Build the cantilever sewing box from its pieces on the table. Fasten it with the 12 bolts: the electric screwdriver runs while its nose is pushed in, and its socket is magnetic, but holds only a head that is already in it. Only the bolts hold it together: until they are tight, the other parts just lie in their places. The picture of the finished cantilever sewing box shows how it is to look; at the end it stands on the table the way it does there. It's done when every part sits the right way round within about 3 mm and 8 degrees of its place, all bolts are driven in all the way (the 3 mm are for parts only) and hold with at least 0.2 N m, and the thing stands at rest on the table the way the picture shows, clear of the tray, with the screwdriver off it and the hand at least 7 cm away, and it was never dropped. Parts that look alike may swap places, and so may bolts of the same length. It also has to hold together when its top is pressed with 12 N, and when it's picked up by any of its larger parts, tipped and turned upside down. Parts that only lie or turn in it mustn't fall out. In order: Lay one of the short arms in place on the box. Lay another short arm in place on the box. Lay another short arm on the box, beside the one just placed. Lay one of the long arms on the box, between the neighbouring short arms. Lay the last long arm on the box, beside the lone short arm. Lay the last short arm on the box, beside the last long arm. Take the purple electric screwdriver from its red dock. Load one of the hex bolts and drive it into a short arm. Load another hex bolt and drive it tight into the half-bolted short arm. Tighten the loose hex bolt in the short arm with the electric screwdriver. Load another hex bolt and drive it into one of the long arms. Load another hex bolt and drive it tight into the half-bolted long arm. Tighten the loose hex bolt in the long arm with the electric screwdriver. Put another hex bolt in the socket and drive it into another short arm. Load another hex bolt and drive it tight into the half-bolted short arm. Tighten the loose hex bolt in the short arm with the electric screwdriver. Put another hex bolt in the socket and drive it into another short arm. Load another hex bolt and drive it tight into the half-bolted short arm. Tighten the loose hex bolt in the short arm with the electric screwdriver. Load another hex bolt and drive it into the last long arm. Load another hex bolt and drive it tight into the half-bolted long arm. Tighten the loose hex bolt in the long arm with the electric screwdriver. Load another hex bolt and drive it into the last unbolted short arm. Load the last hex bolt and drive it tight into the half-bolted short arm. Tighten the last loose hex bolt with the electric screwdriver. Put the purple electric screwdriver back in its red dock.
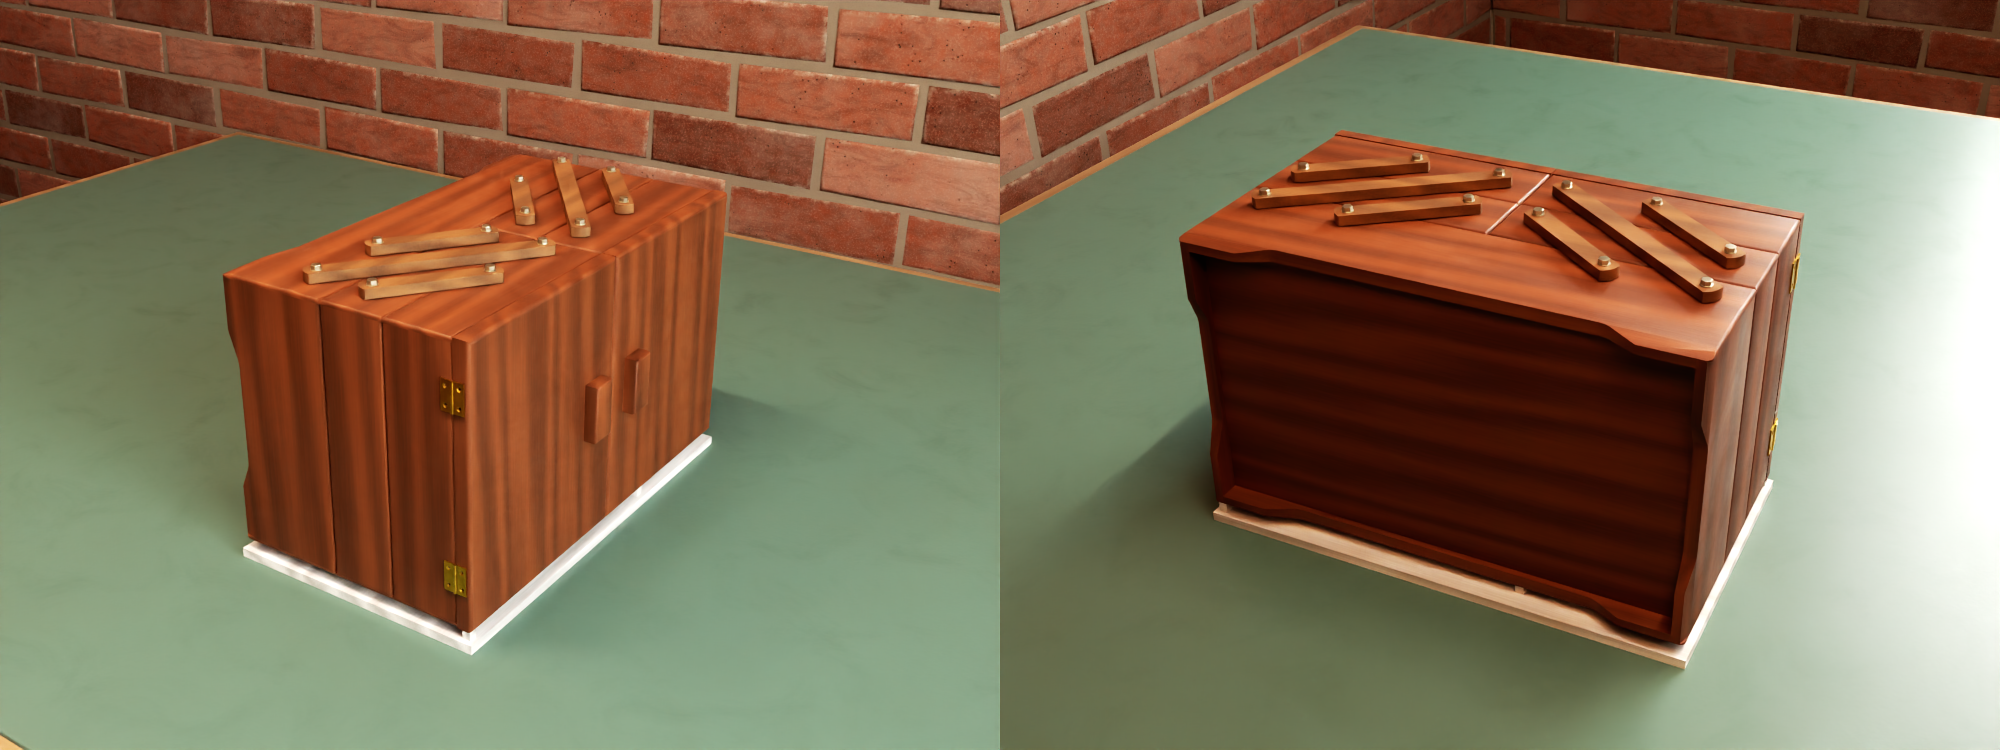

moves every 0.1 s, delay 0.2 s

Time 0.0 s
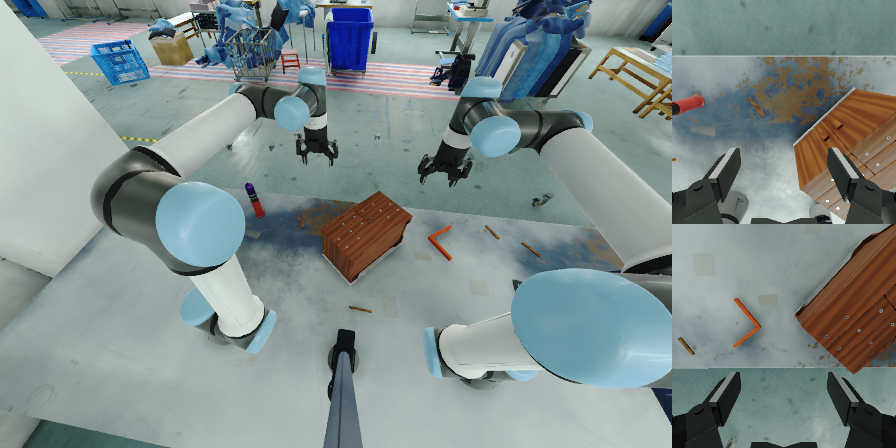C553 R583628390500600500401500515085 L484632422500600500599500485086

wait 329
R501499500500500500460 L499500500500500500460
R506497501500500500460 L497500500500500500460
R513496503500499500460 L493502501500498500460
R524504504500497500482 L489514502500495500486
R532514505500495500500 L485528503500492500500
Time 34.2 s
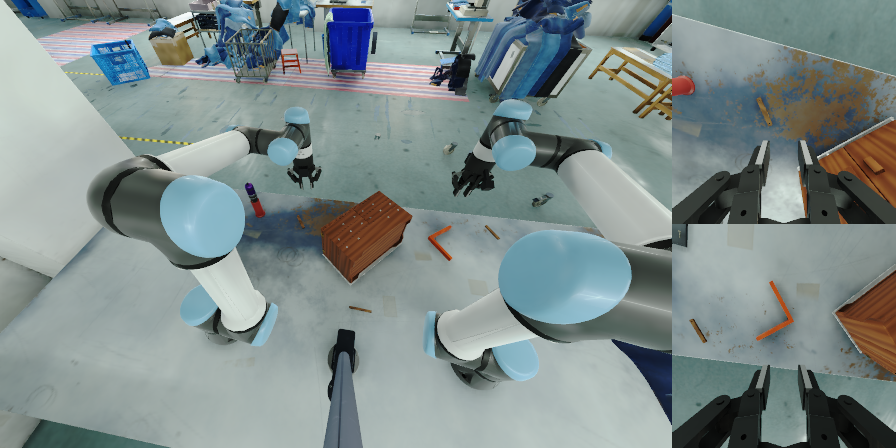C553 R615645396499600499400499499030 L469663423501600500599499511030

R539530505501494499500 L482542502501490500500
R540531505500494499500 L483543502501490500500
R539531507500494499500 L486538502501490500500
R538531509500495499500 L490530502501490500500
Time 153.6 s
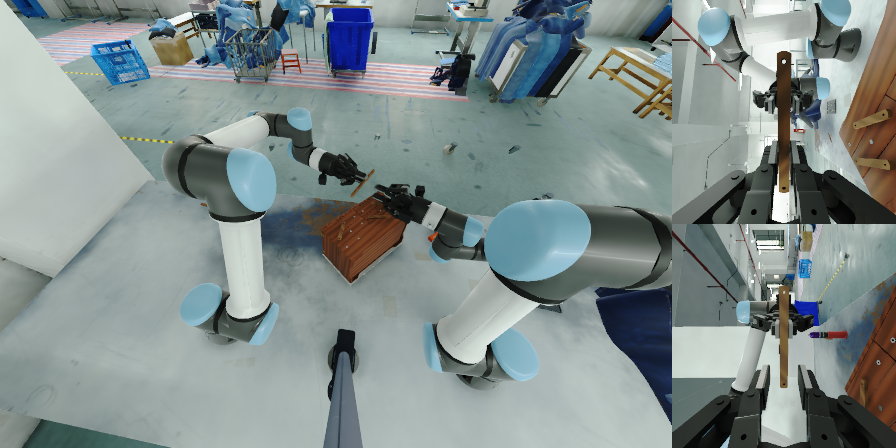C553 R534627380416501555500600499024 L523627397583500445499600500011

R485499509
R485499509500500501500
R486499508
R487500507
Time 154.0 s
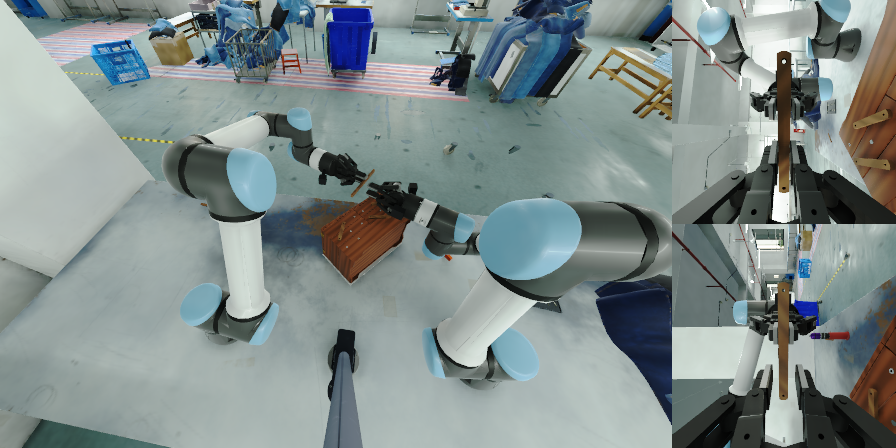C553 R528627384416501555500600499024 L523627397583500445499600500011

R490500505
R495500503
hold
hold
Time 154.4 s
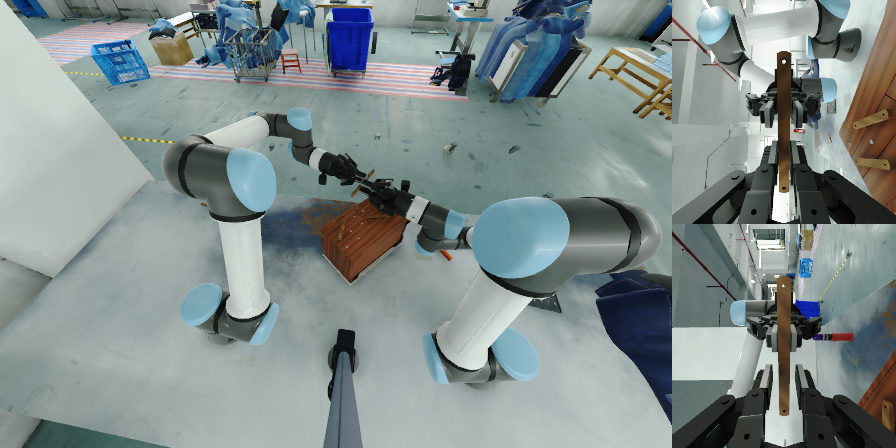C553 R523627387416500555499600499024 L523627397583500445499600500011

R500500500500500500476
hold
hold
hold
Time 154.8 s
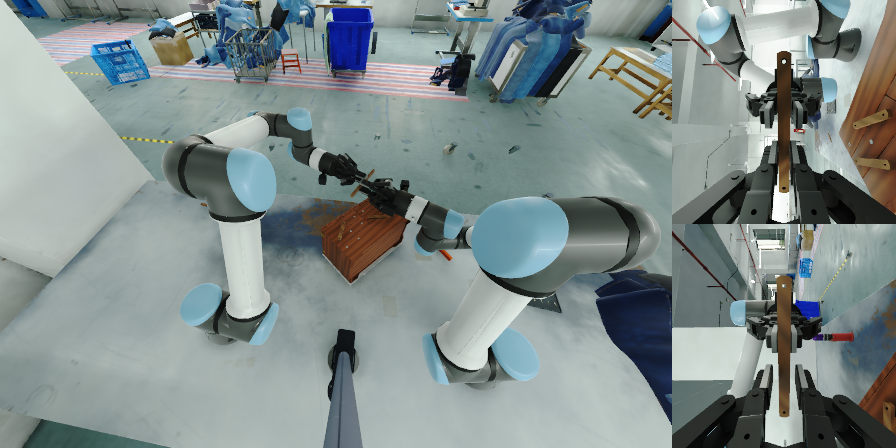C553 R523627387416500555499600499024 L523627397583500445499600500011

hold
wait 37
L500500500500500500519
hold
hold
